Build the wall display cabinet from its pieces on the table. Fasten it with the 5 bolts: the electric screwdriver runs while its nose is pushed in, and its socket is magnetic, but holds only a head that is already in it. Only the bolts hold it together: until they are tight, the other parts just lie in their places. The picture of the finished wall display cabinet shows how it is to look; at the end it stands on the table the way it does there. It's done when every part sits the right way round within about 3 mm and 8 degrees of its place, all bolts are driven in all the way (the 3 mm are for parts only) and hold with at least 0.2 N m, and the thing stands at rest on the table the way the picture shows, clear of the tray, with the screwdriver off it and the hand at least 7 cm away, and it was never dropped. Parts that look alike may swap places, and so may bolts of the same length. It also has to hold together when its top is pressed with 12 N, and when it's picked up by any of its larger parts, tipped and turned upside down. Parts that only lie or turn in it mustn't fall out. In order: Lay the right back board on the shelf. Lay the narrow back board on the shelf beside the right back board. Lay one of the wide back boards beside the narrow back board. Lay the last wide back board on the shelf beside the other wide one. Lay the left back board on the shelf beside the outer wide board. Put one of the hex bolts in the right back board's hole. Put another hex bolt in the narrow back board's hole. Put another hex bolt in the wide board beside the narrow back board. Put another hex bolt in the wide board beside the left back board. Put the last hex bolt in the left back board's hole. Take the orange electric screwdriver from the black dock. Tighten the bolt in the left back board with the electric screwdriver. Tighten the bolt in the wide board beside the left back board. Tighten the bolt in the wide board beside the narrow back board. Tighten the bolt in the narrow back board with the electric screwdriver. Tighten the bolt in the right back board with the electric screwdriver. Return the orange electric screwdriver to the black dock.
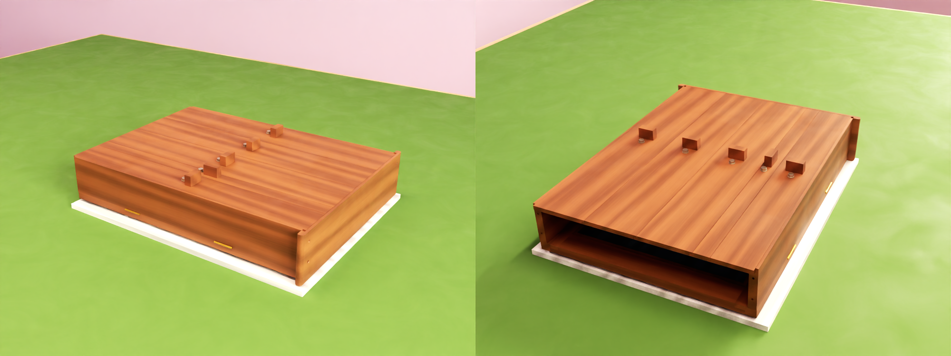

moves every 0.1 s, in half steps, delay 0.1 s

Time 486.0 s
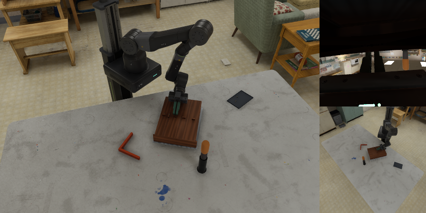C545 R516770509480536409598500479006e548662547

hold
hold
hold
R498500501
R498502501
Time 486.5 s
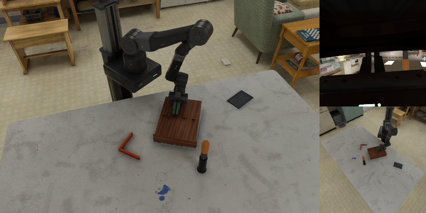C545 R516770509480536409598500479006e548662547

R498502501
R498502501
R498502501500500500514
R498500501500500500507
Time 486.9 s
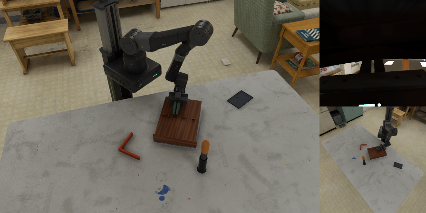C545 R516771509480536409598500479006e548663547

hold
hold
hold
hold
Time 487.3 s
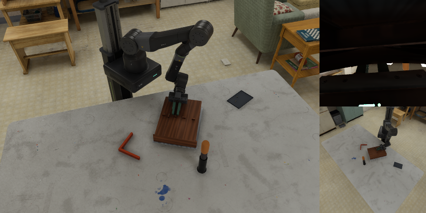C545 R516771509480536409598500479016e548663547

hold
hold
hold
hold
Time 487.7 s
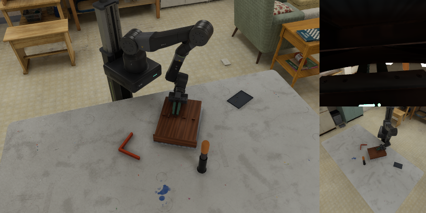C545 R516771509480536409598500479013e548663547

hold
hold
hold
hold
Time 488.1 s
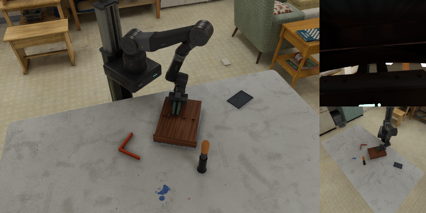C545 R516771509480536409598500479013e548663547

hold
hold
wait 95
R498490501
R500480504499500498500
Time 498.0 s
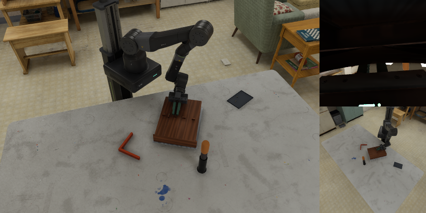C545 R516771509480536409598500479013e548663547

R505462509500502496500
R512448514497508490500
R526450518491518480500
R543464525486528466500
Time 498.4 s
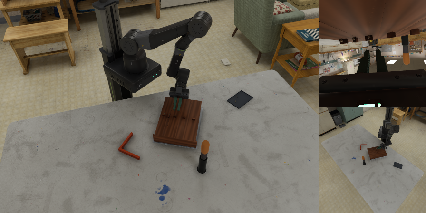C545 R518762511478536409597494474013e547654552

R559480530484538454500
R567490532481546444509
R570496533482548441500
R570500533482548441500
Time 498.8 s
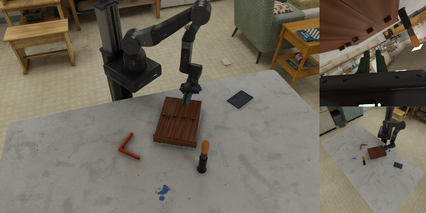C545 R532758517464535413576457451013e549648570

R573504534483548439500
R573506534483548439500
R573506534486550440500
R572508532487550441504
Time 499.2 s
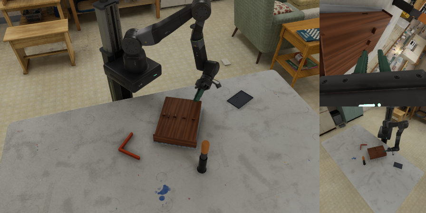C545 R548759525452544424527425439022e550647580

R572510532488548440500
R573514534491550441500
R575514534492552443500
R577518533494552442500
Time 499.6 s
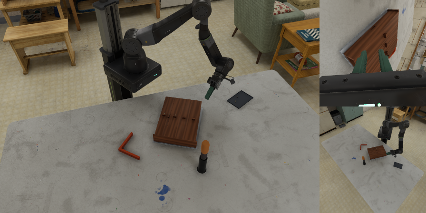C545 R565762532449561439469421447026e551648583

R580520534496552443500
R583520535499554444500
R583522537502556444500
R583522537505556445500
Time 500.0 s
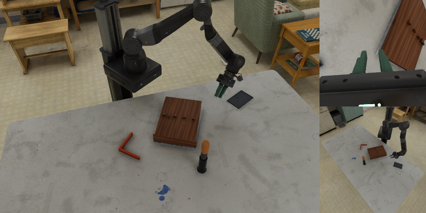C545 R581766539456577454426440469026e552650584

R583524535510558447500
R583526537514558449500
R583530535516556453500
R577530533517552457500
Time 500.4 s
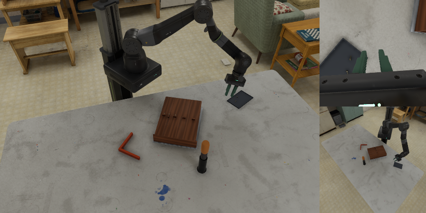C545 R600772547475593475403475506026e553652583

R562532526515540465500
R543534516512528475500
R520528507509516486500
R504516503
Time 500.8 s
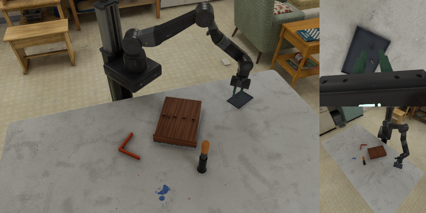C545 R615781553495600491407498536026e555657581

R498504501
hold
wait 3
R497498499
hold
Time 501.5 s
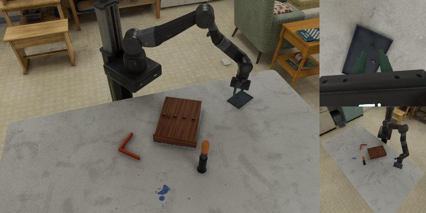C545 R615782554496600492407499537026e556658581

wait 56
R497498499499500498487
R497506499
R498514501
R498522501
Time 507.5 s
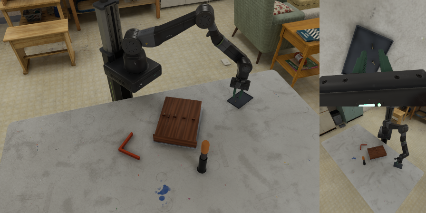C545 R615783554497600492407500537020e556658581

R498526501
R498522501
R498512501
R497506499
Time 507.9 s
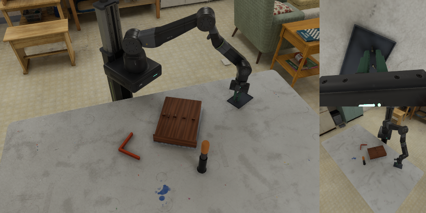C545 R615788554496600492407500537013e557662581

hold
R497498499
R498496501502500499487
hold
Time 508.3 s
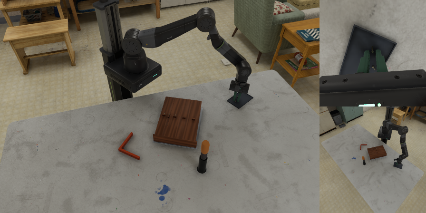C545 R615789554497600492407500537013e558663581

R497498499
hold
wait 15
R498496501
R498490501
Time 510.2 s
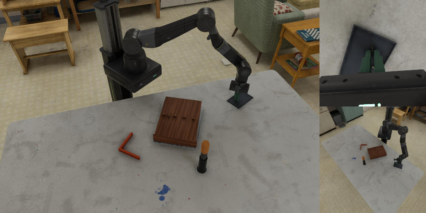C545 R615789554497600493407500537006e558663581

R496480497498500501500
R488466495496494505500
R478454489494484510500
R460452481490470519500
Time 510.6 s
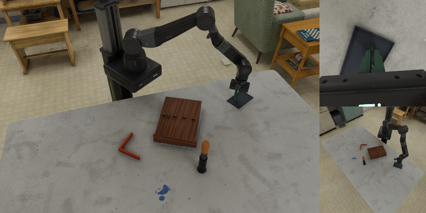C545 R614785553495600491406499535006e557660581

R444456471486458528500
R433462468484450534500
R425466463485444540500
R422468460486440546500
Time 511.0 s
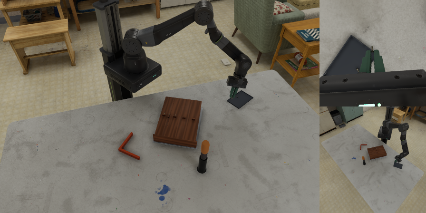C545 R605777549484597481402486512006e554653582

R424470459488440550500
R427472462492442548500
R427474462494444548500
R427476462498446551500
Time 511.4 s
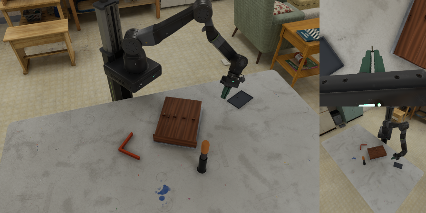C545 R588769539464584459419450468006e552650583

R430478463501446552500
R433478464502448551500
R433478464503448553500
R433480464504448554500
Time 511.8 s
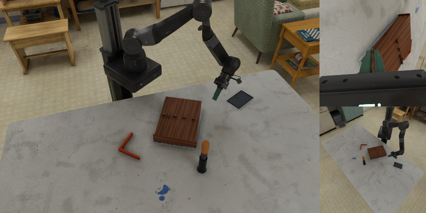C545 R573765531455568442463427443006e551649582

R431480465507450555500
R434484465507452555500
R435488464509452554500
R436490466510452556500
